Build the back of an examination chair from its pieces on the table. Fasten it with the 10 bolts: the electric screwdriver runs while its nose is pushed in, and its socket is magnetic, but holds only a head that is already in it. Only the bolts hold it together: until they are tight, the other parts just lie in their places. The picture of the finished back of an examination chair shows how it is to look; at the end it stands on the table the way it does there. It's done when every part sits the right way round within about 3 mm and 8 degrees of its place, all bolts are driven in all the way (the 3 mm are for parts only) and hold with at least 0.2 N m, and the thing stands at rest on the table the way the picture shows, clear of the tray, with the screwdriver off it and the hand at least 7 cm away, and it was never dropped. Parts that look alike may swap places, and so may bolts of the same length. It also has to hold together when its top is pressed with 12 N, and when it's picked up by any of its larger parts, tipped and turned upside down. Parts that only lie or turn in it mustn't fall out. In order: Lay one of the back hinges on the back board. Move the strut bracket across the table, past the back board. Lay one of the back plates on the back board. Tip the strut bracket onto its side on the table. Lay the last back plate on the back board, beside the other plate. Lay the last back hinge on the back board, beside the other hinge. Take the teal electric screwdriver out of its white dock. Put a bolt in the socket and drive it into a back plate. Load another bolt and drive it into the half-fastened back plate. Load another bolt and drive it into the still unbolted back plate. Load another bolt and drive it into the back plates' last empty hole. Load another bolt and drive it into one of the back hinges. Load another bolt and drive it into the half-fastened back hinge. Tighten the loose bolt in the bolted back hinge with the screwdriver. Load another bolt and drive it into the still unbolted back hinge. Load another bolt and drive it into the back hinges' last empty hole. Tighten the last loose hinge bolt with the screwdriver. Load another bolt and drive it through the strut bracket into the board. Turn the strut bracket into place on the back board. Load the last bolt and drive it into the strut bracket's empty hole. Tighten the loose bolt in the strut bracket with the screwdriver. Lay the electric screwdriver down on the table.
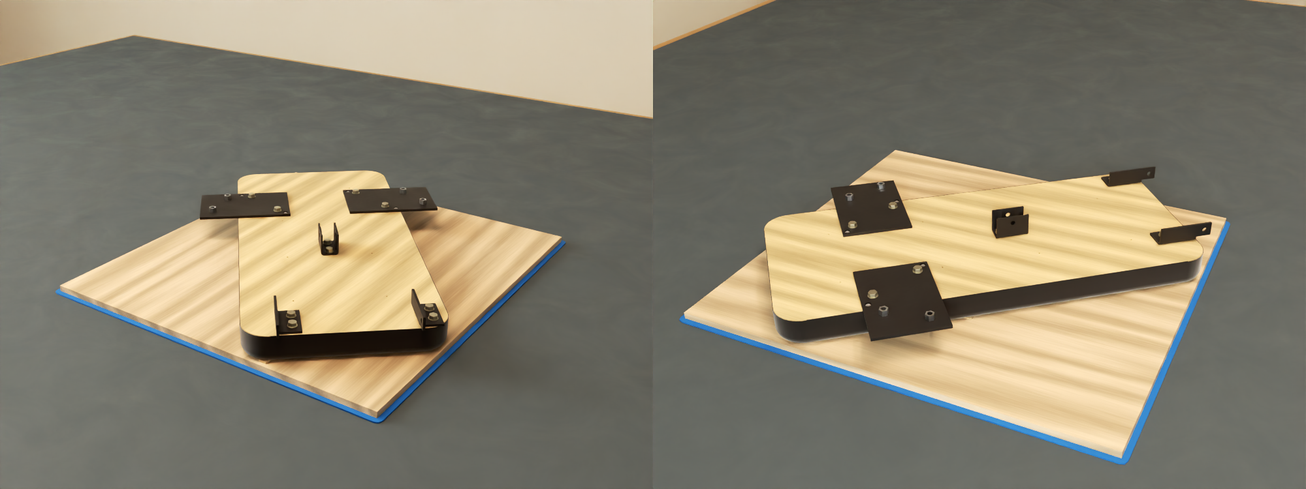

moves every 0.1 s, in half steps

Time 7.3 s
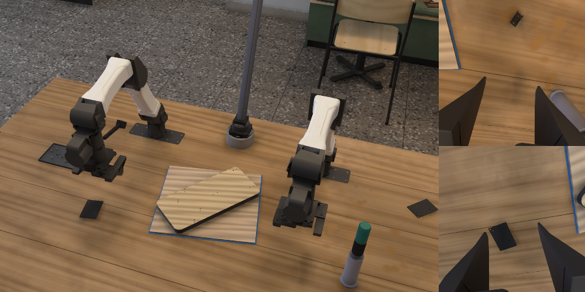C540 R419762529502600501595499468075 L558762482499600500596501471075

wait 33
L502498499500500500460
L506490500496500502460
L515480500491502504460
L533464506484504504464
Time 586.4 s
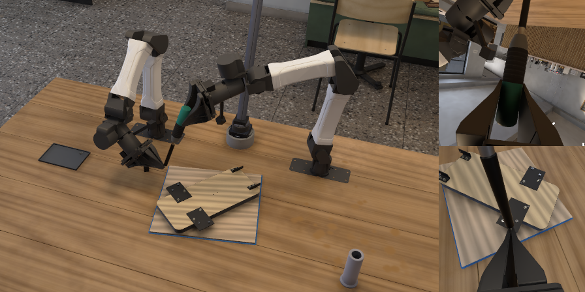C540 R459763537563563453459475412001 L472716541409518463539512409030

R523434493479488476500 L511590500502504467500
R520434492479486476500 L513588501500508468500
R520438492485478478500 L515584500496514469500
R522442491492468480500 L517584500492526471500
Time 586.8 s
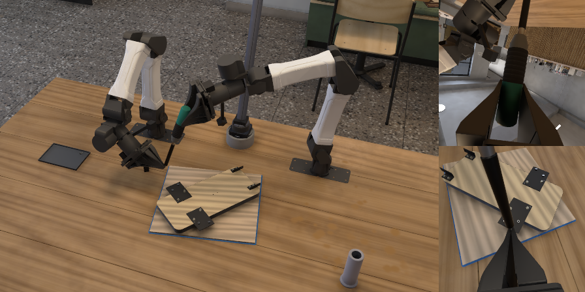C540 R459763538566563459466477409001 L472716541407518469533509406030

R522444491498462479500 L517586500490534470500
R526448494502460480500 L517584500490536470500
R528448495506462478500 L518584501492538469500
R529448497508464477500 L517590500493538466500
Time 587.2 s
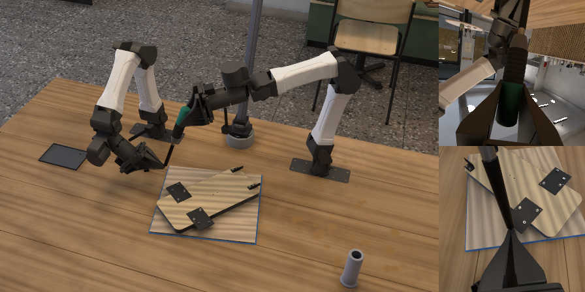C540 R459764538572568483490486401001 L472716541402517491509499400030

R530448499510468477500 L514590498495534467500
R527448498508478477500 L513590499497524467500
R523456497505488481500 L508570499500514474500
R514474498504496488500 L502520499497506493500
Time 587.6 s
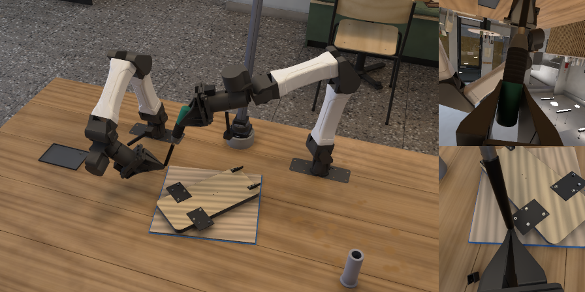C540 R459764537572569497505490401001 L473715541401516504494492400030

R509486501501498493500 L497490499497502503500
R509488501 L497486497497502503500
L497486499
R509486501502500495500
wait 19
R506488500502500495514 L496482500498502505500
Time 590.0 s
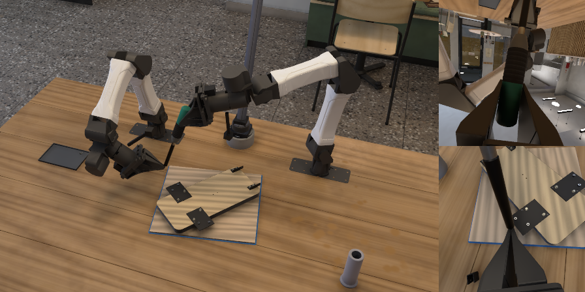C540 R459764537572569497506490401001 L473715541401516504494491401030

R503494501501498497509 L494464500496502512500
R498502501503498501500 L494444502494502517500
R492506501 L501428502493502520500
R487510499503500501500 L508414503492502523500
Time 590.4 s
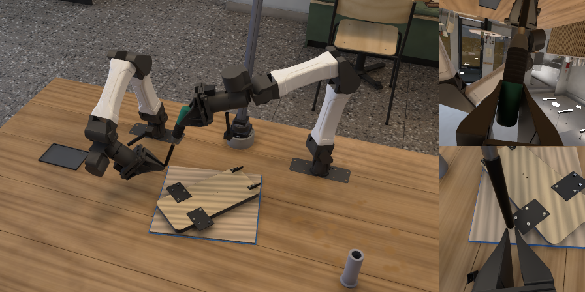C540 R459764538572570498506490401010 L473715541401516504494491401030

R483514500 L509404507
R480514499 L510398504
L509400505492502527500
R493506499
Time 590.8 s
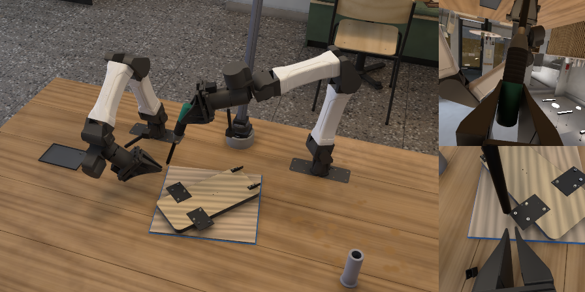C540 R456766537572570497506491401010 L474712542402517505494491401030

hold
hold
hold
hold
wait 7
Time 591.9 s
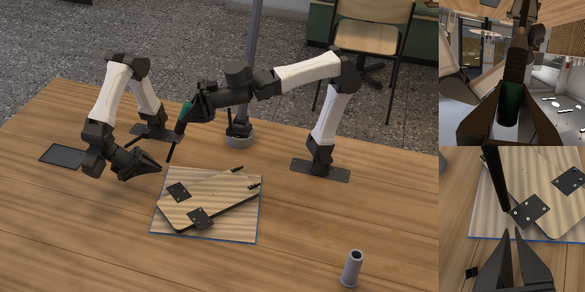C540 R456766537572570497505491401010 L474712542401516504494491401030

hold
hold
hold
hold
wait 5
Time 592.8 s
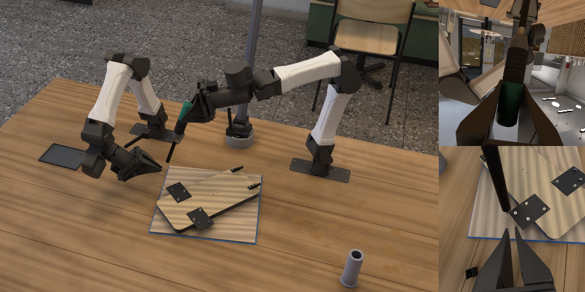C540 R456766537572570497505491401010 L474712542401516504494491401030

hold
hold
hold
hold
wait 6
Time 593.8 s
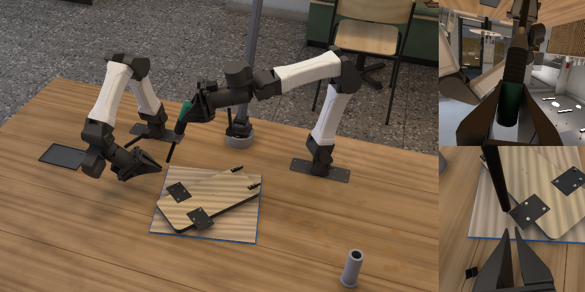C540 R456766537572570497505491401010 L474712542401516504494491401030

hold
hold
hold
hold
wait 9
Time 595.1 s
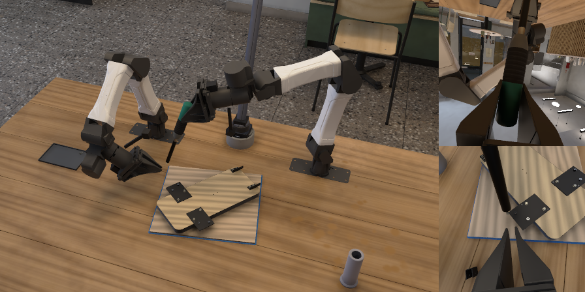C540 R456766537572570497505491401010 L474712542401516504494491401030

hold
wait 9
R496504502501498502517 L500426500492502523500
R499498507497496503500 L497436493495498519500
R501492513490492506500 L494446479499490513500
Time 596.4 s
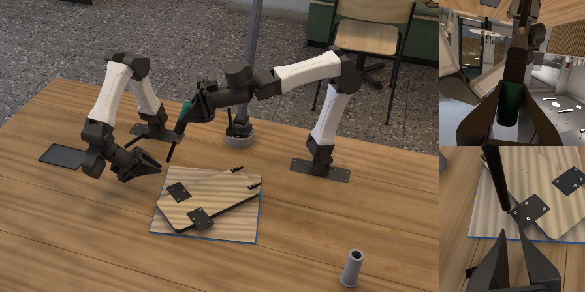C540 R457766538572570498506490401027 L474712541401517504494491401030

R502480527473480513500 L496448454504478505500
R506472541457470517500 L500450426507468497500
R510470552444458523500 L513456404511456489500
R511474558438450528500 L525462393513450484500
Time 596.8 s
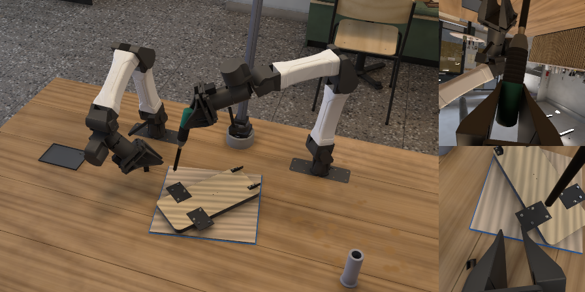C540 R458761544566575492526468409027 L476712530405529487513499401030

R504482559437446532500 L534462402512452487500
R498492555442446532500 L530460421508460493500
R495500552444444532500 L517458448503472501500
R493506546448444532500 L503456466497484508500
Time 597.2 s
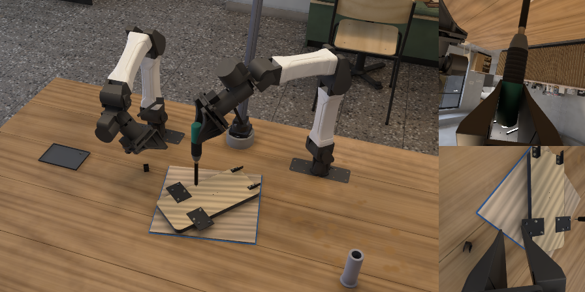C540 R458758555555582482562446444027 L484713516418546467539503408030

R488510539451444533500
R484514535453444532500
R482516529457444533500
R479518524462444533500
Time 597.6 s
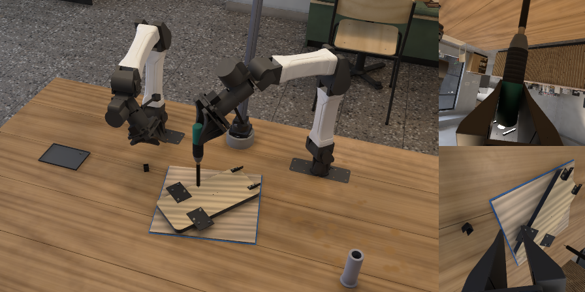C540 R456760562546585475586450489027 L485713514419547465541502409030

R477520518463444532500
R474522515465444531500
R473522509470442532500
R475522502473442530500
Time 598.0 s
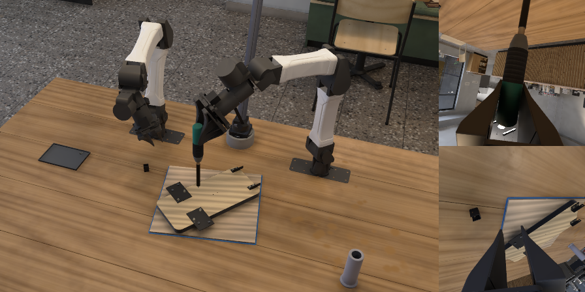C540 R451763565539588472590471533027 L485713514419547465541502409030

R474522500478442531500
R473524498480442530500
R476526495483442528500
R478528494487440527500
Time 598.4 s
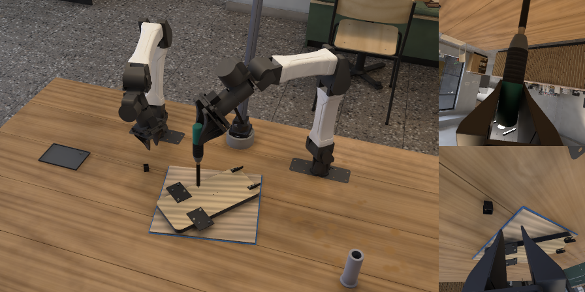C540 R447768565532591475573493568027 L485713514419547465541502409030

R478528489491440525500
R479530487493438526500
R481534486497438525500
R486534486501438523500
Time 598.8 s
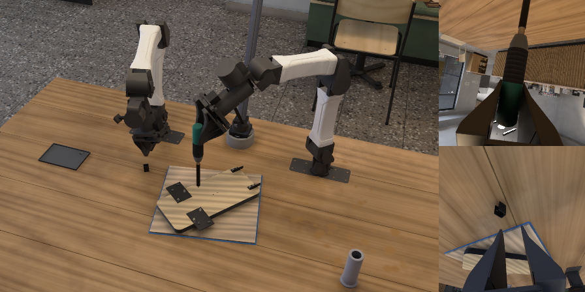C540 R443772563526595482538507592027 L485713514419547465541502409030

R488538486504436520500
R490538487506438519500
R492536490509444516500
R495530493509454511500
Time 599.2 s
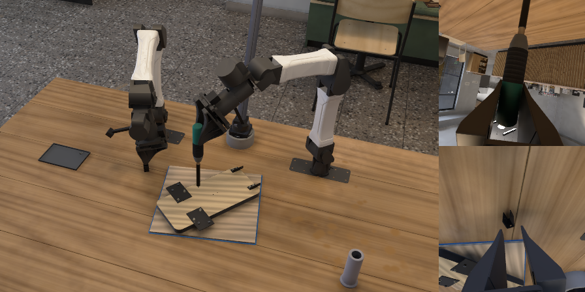C540 R442779560520598494498506600027 L485713514419547465541502409030

R496522495506470509500
R497514497502484506500
R497510499502492504500
hold
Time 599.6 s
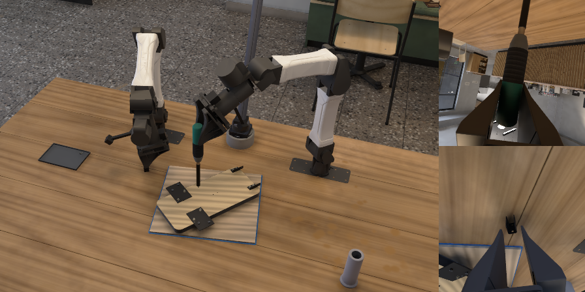C540 R441781559517598499484504599027 L485713514419547465541502409030

hold
hold
hold
hold
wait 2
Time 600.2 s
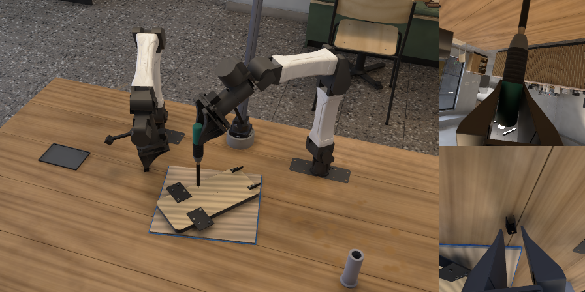C540 R442781559518598499484504599027 L485713514419547465541502409030

hold
hold
hold
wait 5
R498508501
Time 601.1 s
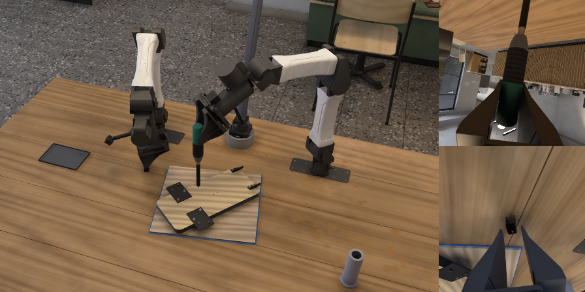C540 R442781559518598499484504599027 L485713514419547465541502409030

R496512502
R497522503
R497530503
R496530502
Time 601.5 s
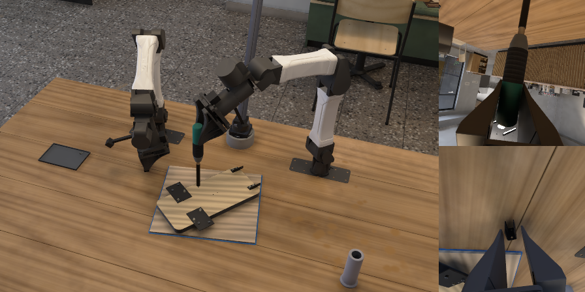C540 R441785560518598499484504599027 L485713514419547465541502409030

R496522502
R498514501
hold
R496508502
hold
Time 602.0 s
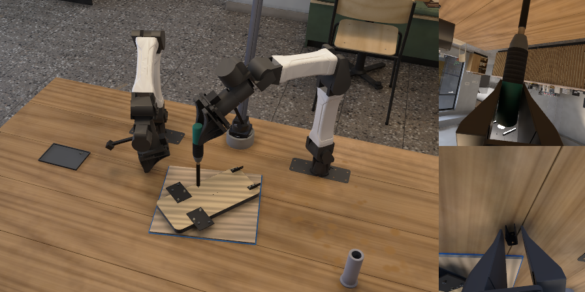C540 R442786559518598499484504599027 L485713514419547465541502409030

hold
hold
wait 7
R496506502502498504480
hold
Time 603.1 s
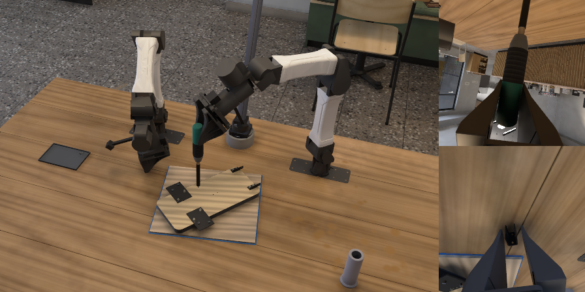C540 R441786559517599499483504599027 L485713514419547465541502409030

hold
hold
hold
hold
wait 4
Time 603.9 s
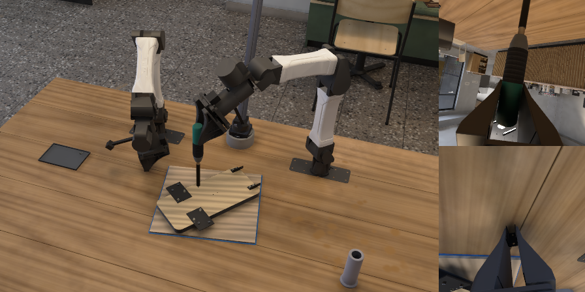C540 R441787559517599499483503599013 L485713514419547465541502409030

hold
hold
hold
hold
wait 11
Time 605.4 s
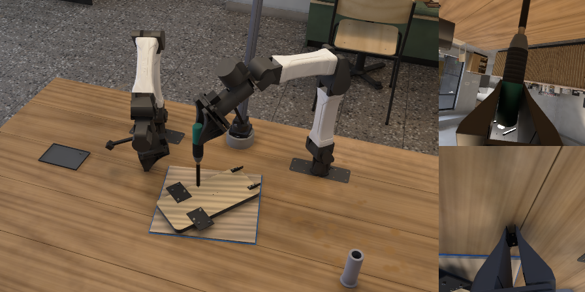C540 R441787559517599499483503599013 L485713514419547465541502409030

R498492501501500502500 L493454499494496517500
R499472498500502500500 L496442512492496527500
R502460495498510496500 L504434535493494542500
R506456493497522493500 L513428568496494558500
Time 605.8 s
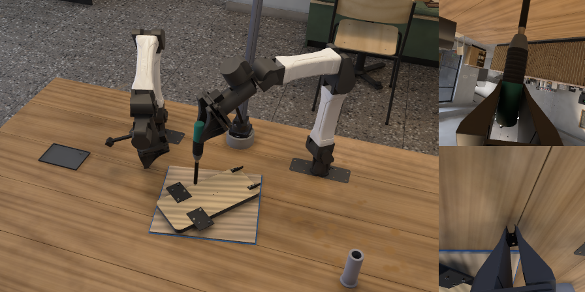C540 R442783560518598500488502599013 L485712519416539462543506410030

R511468500504538490500 L520424587501494571500
R515484505512552487500 L526428585506494573500
R519494510519564484500 L523438562506494562500
R524498512523568482500 L514448535504496546500
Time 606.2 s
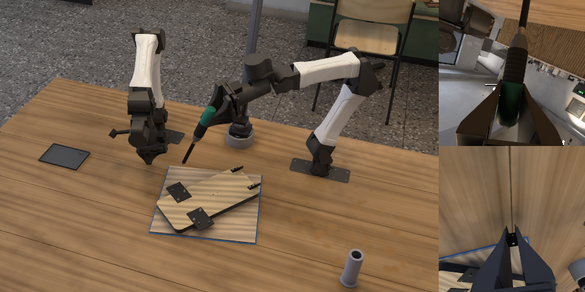C540 R444780561527596500524493597013 L490709534409514461542524413030

R528496510525570481500 L499460513
R529492508527570481500 L487474505498500522500
R532490504528570480500 L483476500
R533488502529570482500 L481474501498500520500
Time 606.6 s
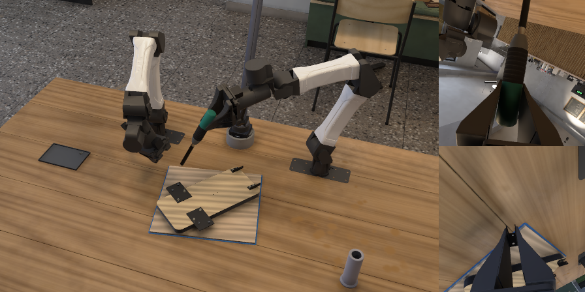C540 R450779563539592501563473573013 L489714535409513461541526413030

R537486500534570482500 L481470501
R535484496536568481500 L485466500
R536482492536568481500 L488460498
R536480488538566482500
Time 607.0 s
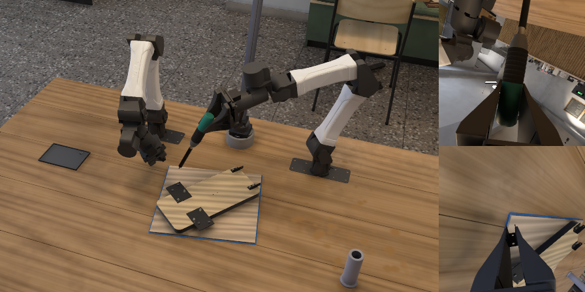C540 R457777562549587501583453529013 L488716535409513461541526413030

R536480483540564482500
R536480477542564481500
R534478473544564480500
R532476467548564480500
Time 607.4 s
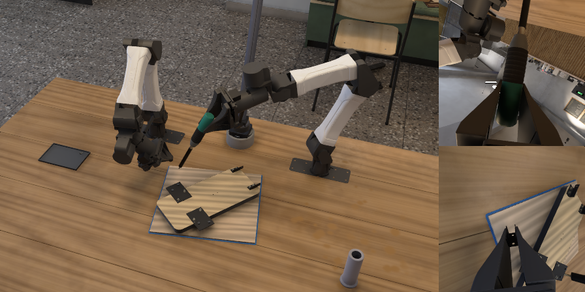C540 R463774558560580501578442478013 L488716535409513461541526413030

R526476463548562480500
R525478460550562480500
R521480457553560481500
R517482452554558480500
